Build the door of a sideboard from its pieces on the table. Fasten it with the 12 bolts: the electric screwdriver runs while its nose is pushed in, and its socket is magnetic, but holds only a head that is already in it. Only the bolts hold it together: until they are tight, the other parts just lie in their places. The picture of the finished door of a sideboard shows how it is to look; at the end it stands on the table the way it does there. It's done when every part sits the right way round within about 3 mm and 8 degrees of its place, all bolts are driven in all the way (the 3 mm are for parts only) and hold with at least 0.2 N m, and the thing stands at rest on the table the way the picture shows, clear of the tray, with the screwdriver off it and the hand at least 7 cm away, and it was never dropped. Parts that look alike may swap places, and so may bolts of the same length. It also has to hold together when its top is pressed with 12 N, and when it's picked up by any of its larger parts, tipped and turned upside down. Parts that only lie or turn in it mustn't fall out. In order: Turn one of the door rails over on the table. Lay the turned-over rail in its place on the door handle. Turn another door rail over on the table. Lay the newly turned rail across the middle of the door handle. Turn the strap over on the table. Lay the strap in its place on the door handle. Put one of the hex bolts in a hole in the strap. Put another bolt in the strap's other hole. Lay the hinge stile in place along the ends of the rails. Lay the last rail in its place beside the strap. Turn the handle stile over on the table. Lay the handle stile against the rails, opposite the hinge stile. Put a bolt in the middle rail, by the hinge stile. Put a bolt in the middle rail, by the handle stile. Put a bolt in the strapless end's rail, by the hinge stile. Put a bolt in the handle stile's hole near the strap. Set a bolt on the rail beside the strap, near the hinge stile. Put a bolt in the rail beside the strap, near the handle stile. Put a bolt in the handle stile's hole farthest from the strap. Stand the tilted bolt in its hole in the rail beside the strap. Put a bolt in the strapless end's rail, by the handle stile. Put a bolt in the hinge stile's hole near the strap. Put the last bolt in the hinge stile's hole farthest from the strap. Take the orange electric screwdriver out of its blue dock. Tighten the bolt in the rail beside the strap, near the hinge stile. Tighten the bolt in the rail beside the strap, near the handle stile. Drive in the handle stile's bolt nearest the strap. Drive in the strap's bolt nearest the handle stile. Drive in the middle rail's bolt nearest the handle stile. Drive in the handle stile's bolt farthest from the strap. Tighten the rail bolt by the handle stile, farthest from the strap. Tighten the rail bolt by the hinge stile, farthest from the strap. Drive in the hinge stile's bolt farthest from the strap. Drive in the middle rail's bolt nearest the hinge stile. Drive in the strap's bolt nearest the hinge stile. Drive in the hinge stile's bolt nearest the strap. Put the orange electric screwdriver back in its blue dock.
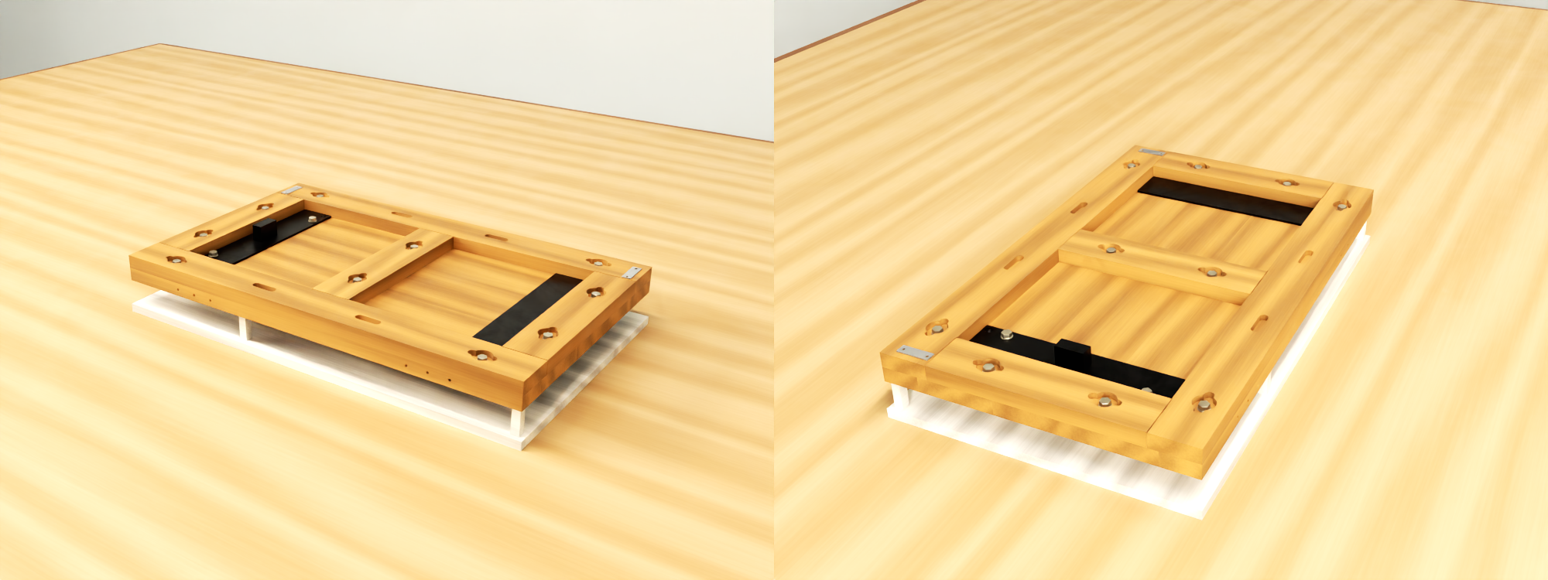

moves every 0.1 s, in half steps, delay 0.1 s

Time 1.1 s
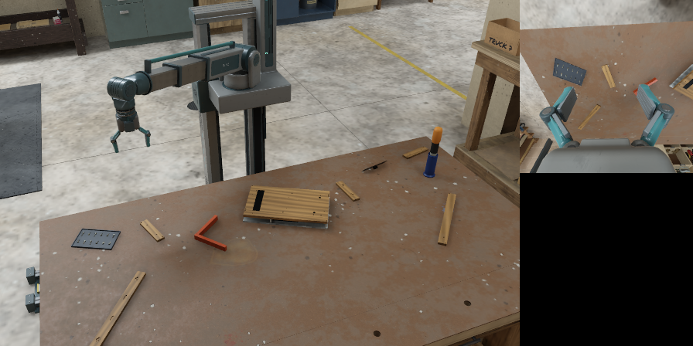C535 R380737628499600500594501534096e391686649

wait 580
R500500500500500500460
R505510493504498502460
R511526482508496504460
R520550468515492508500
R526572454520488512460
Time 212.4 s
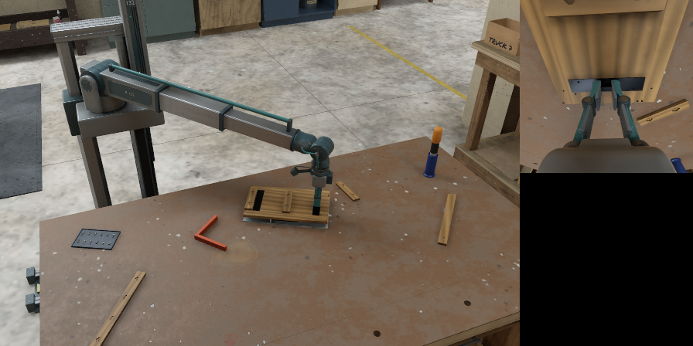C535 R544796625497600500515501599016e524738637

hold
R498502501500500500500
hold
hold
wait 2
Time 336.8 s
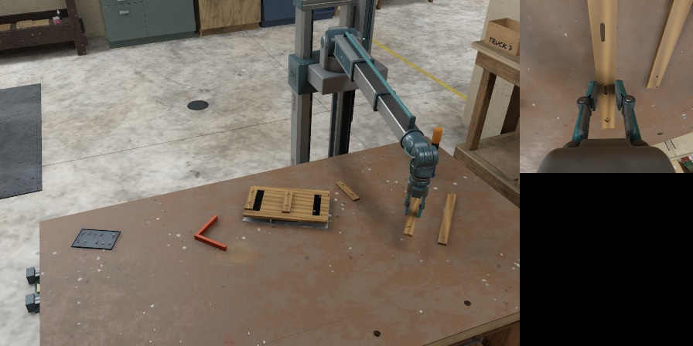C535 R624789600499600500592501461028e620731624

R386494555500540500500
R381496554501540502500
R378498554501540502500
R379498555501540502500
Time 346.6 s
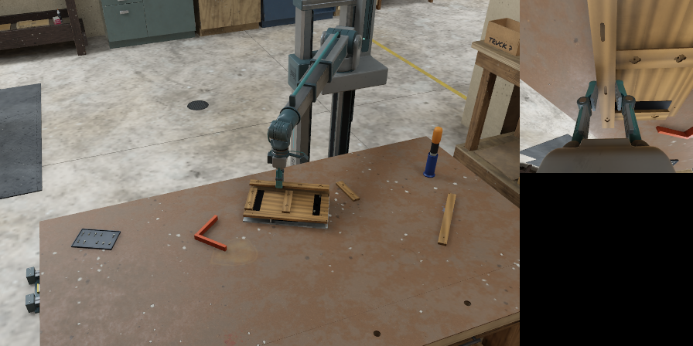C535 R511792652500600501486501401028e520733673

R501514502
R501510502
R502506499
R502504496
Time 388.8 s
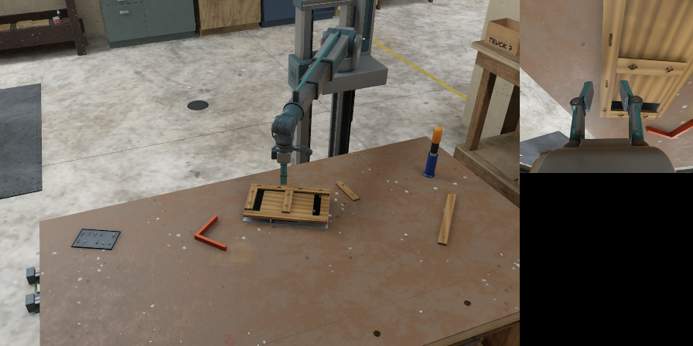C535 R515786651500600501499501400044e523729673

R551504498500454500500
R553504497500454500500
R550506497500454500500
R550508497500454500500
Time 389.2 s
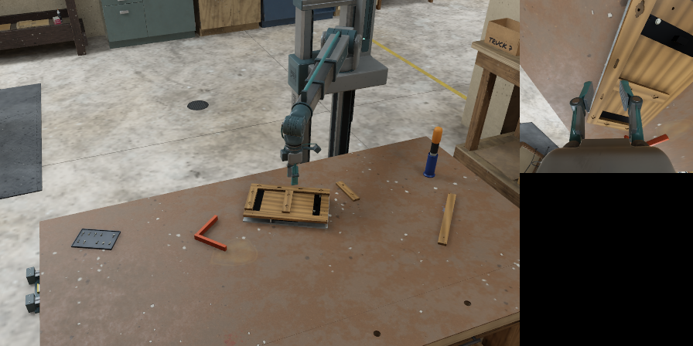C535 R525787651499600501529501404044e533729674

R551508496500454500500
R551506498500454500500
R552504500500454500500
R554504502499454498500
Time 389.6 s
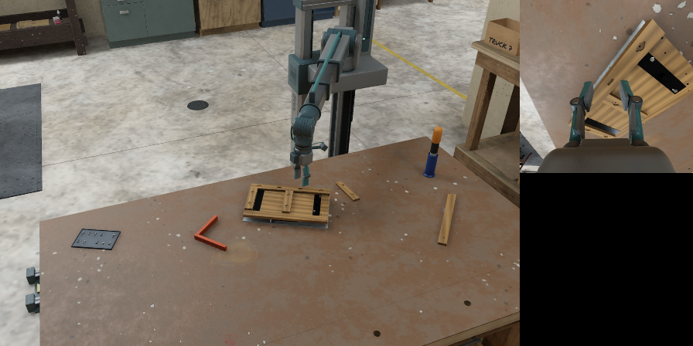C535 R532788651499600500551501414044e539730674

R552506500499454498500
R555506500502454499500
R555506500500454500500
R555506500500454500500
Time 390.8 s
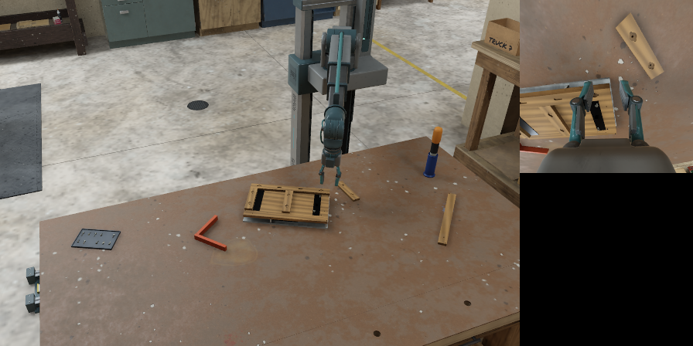C535 R559791651499600500598501478044e563733675

R552506500499454498500
R552506500500454500500
R554508499500454500500
R552508500500454500500
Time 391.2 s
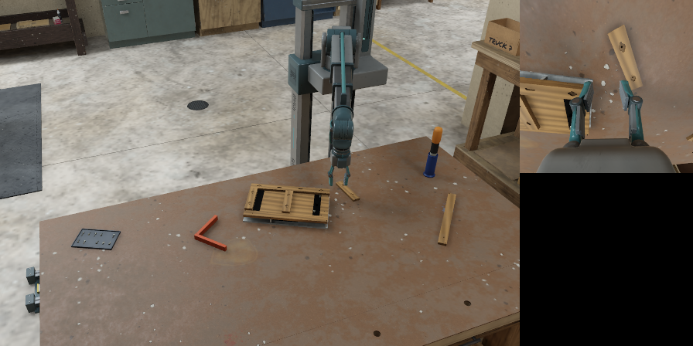C535 R568792651499600500600501505044e570733675

R551508498500454500500
R548504501500456500500
R545502501500458500500
R533500501500470500500
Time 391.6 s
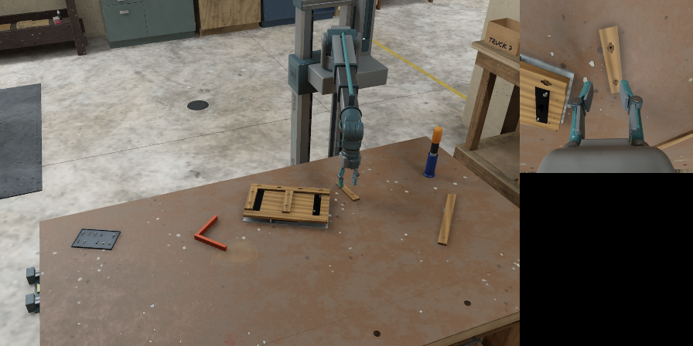C535 R576793651499600500595501532044e578734675

hold
R506500500500494500500
hold
hold
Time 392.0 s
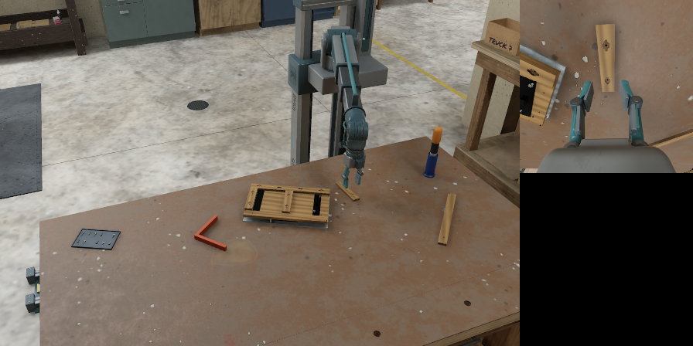C535 R580793651499600500591501541044e581735676

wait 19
R500504500
R502522499
R500542497
R500554497
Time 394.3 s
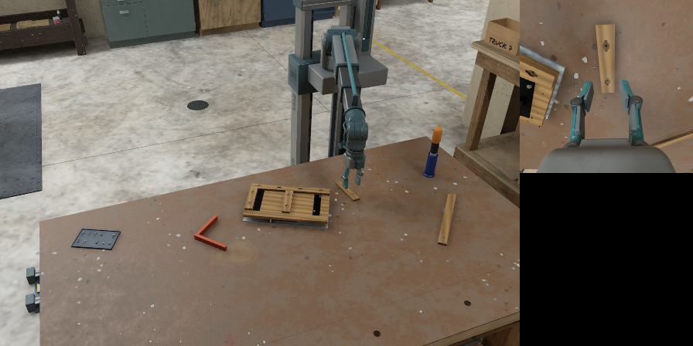C535 R580795651499600500591501541044e581735676

R500552497499498498500
R502542499
R502532499
R501520502
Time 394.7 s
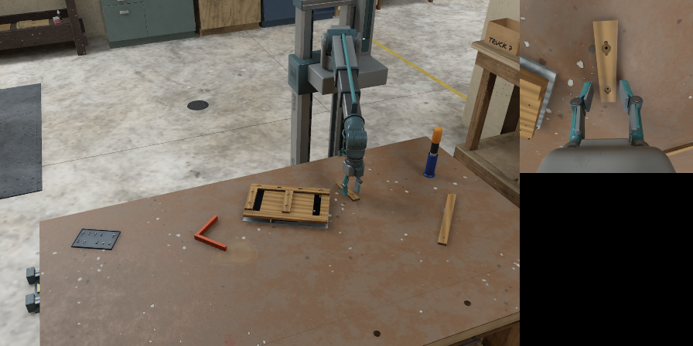C535 R580803650500600499591501542044e581743675

hold
hold
R500500500500500500477
hold
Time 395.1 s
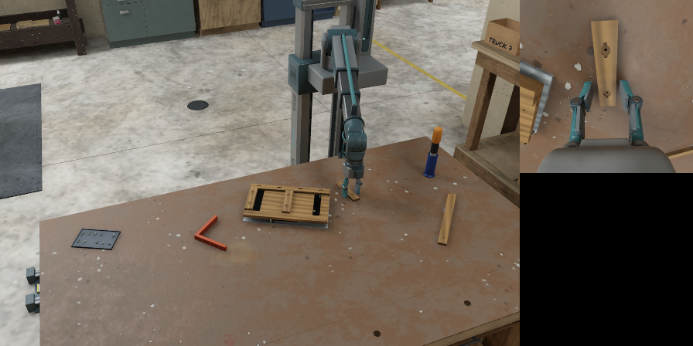C535 R580805651500600499591501542044e581745676

hold
hold
hold
hold
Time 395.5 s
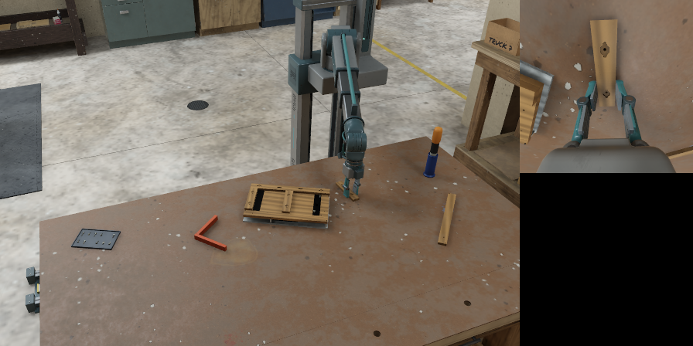C535 R580805651500600499591501542028e581745675

hold
R500498500500500500490
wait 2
R500500500
hold
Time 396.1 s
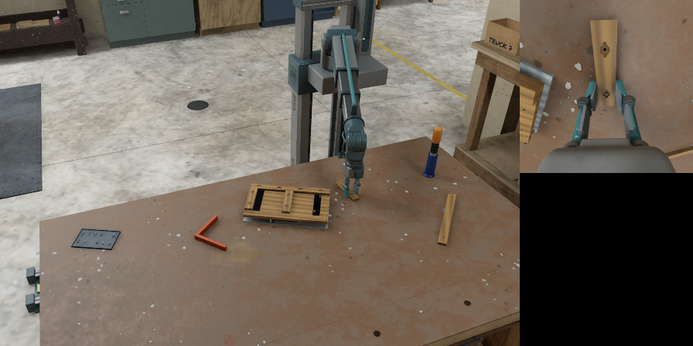C535 R580805650500600499591501542028e581745675

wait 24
R500492500
R497470500
R490448495500502500500
R479432481500510500500
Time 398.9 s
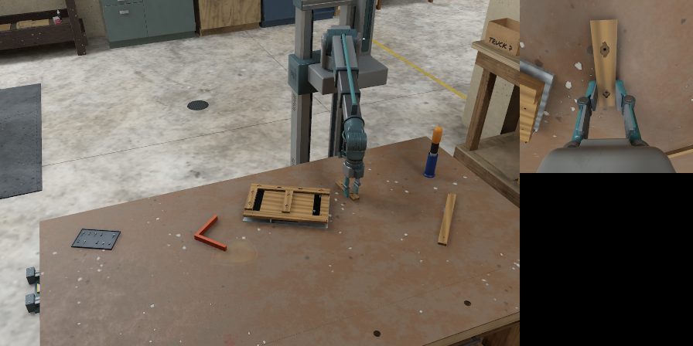C535 R580804650500600499591501542028e581744675

R465434464500520500500
R445448442500532500500
R431462425500540500500
R418470415500544500500
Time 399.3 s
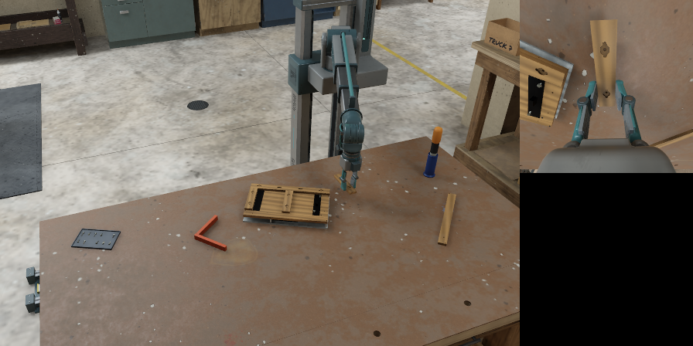C535 R575793646500600499594501534028e577734671

R414472411500546500500
R412472409500546500500
R418476410500546500500
R427488417500540500500
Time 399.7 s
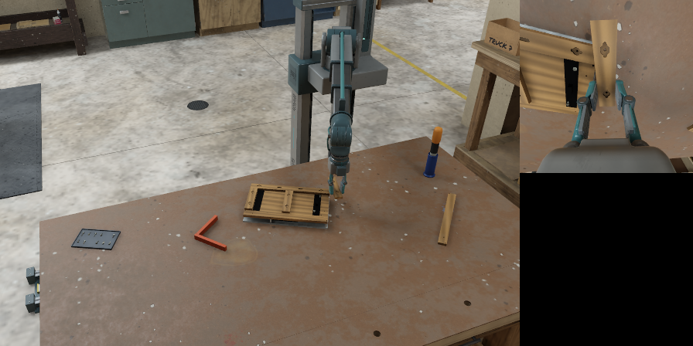C535 R559787629500600499600500504028e561729652

R443506436498534501500
R464524460
R480530483500512503500
R493524495
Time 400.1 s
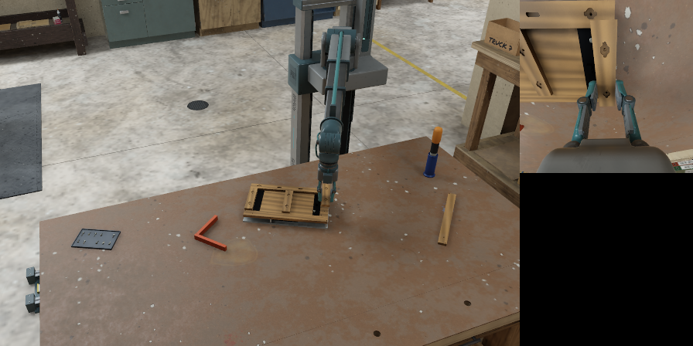C535 R550788619500600499599500487028e555730644

hold
hold
hold
hold
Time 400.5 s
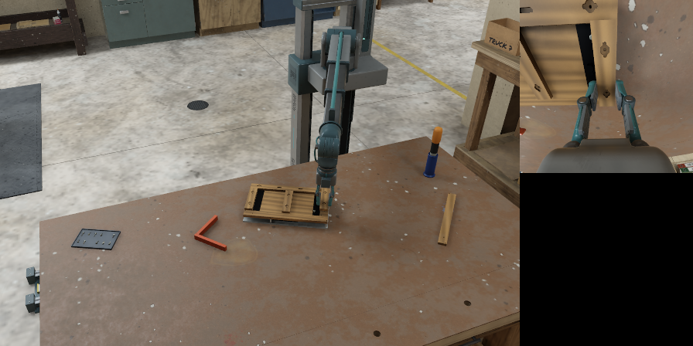C535 R550791618499600499599501485028e555733643

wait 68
R502506499500498497500
R503516495502498496500
R505522493
R505522496
R502516499
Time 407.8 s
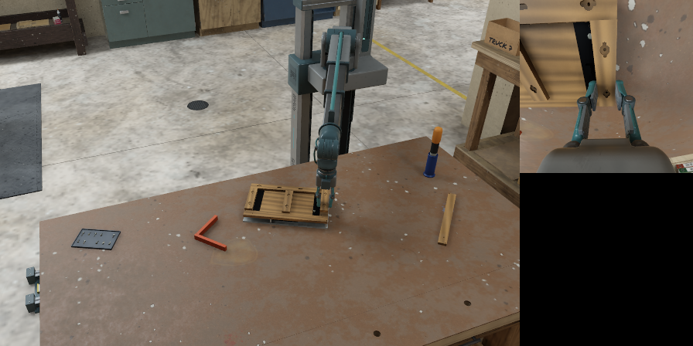C535 R550793618500600500599500486028e554734642

R498512501
R497510503
R498508504
R498506504
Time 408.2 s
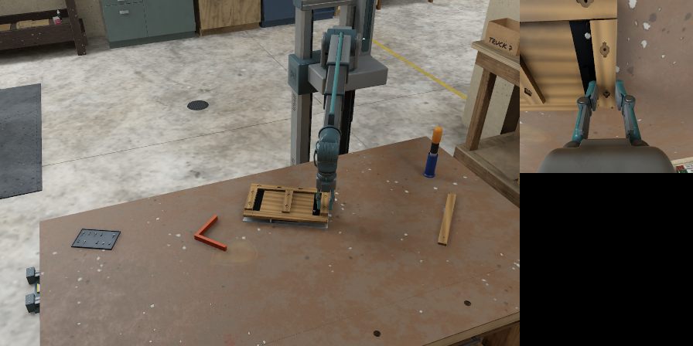C535 R550795618501600500599499486028e554737642

R500504503
R498506501
R498508501
R498508501
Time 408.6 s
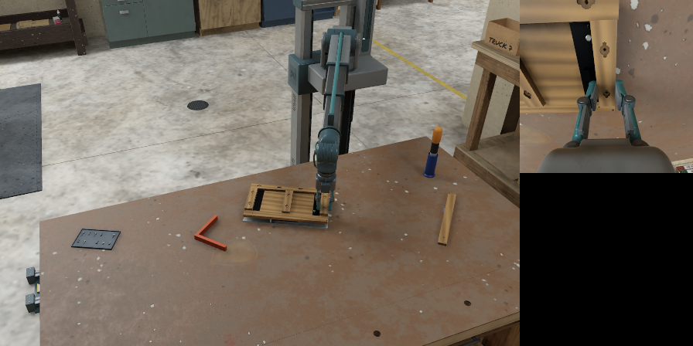C535 R550796618501600500599499486028e554737642

hold
hold
hold
hold
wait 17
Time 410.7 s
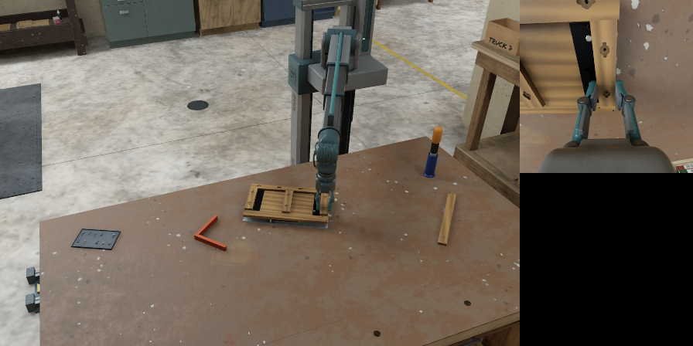C535 R550796618501600500599499486028e554738642

hold
hold
hold
hold
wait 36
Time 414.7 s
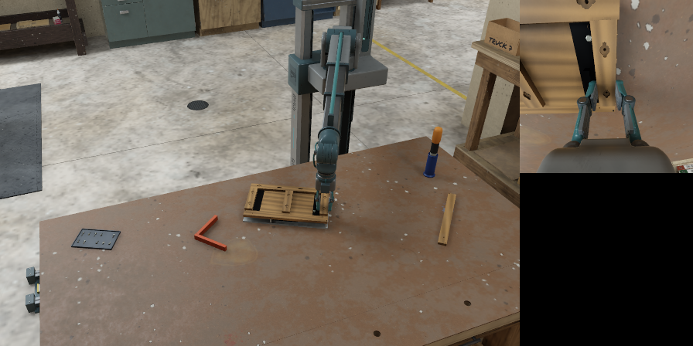C535 R550796618501600500599499486028e554738642

hold
hold
hold
hold
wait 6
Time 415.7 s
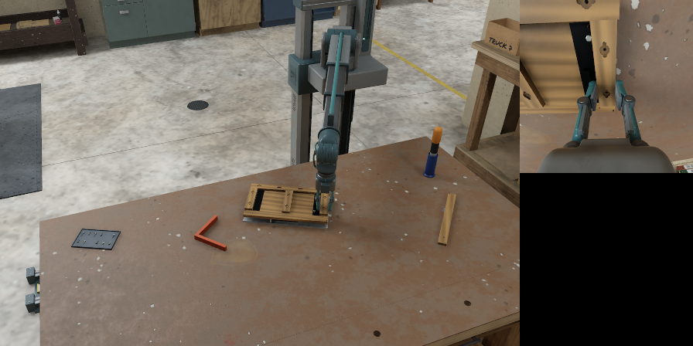C535 R550796618501600500599499486028e554738642

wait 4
R500504500
R502502499
R503500500
hold
R503500500
R502502499
hold
R500504500
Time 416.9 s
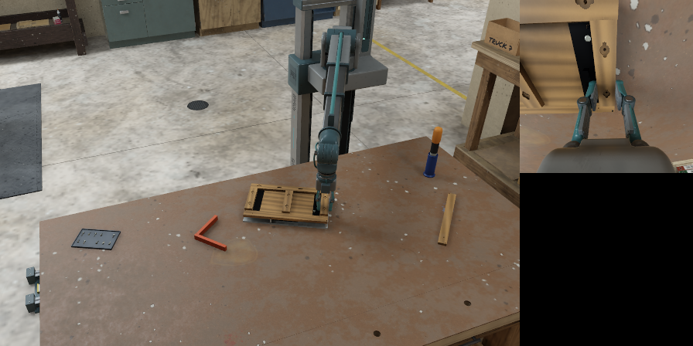C535 R550797618501600500599499486028e554738642

hold
hold
hold
hold
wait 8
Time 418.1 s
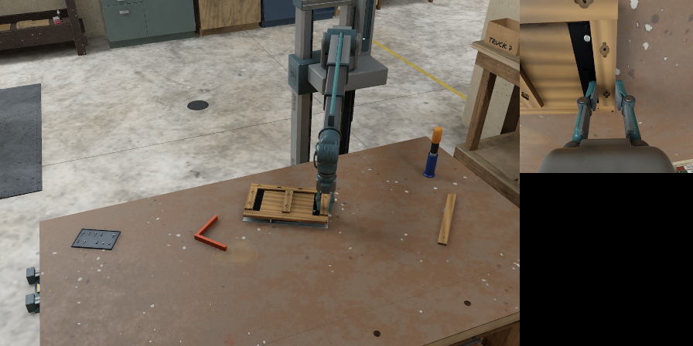C535 R550797618500600500599500486028e554738642

hold
hold
hold
hold
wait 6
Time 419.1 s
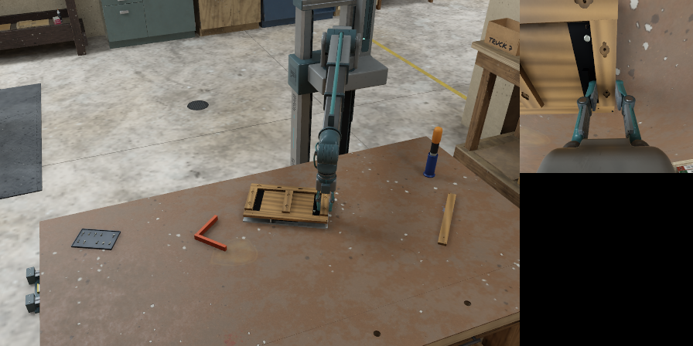C535 R550797618500600500599500486028e554738642

hold
hold
hold
hold
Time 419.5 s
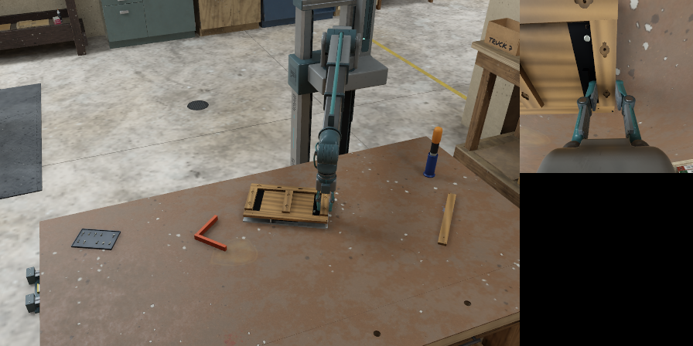C535 R550797618500600500599500486028e554738642

hold
hold
hold
hold
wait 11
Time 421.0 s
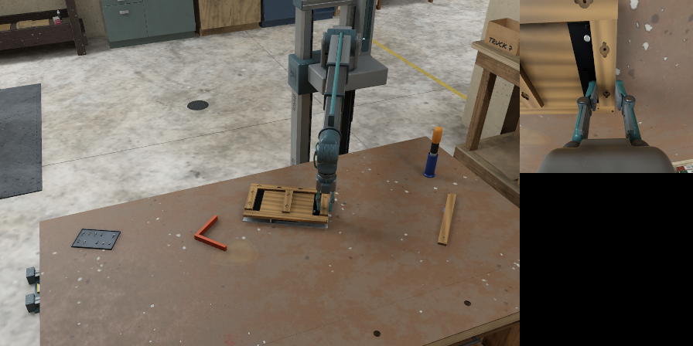C535 R550797618500600500599500486028e554738642

hold
hold
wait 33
R500502500500500500515
R500502500500500500513
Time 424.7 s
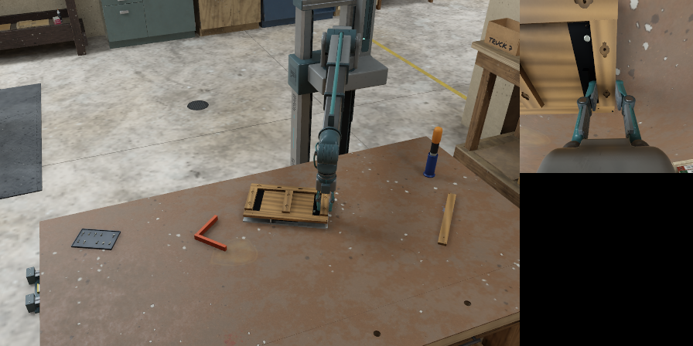C535 R550797618500600500599500486028e554738642

hold
R500502500
hold
R501484502
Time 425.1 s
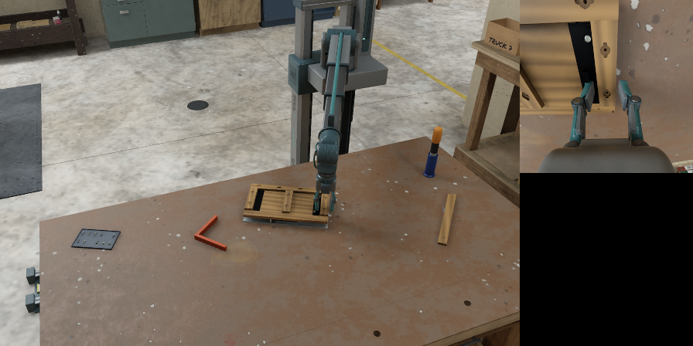C535 R550797618500600500599500485041e554738642

R500462503
R500446503
R500442503
R500460503
